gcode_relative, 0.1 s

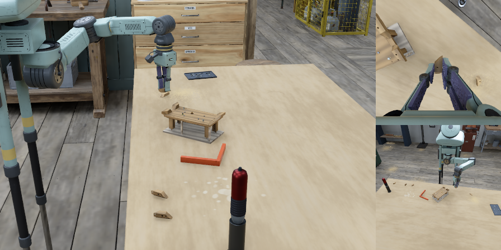R 658 159 126, 0 1 -100, -55 84 0, 17. Base. Camera 621 -1646 760, 6 91 -41, 100 -7 0

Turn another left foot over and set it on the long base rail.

G91 G1 X8.5 Y-15.9 Z9.2 A0.3 B0.1 C6.9 S0.0
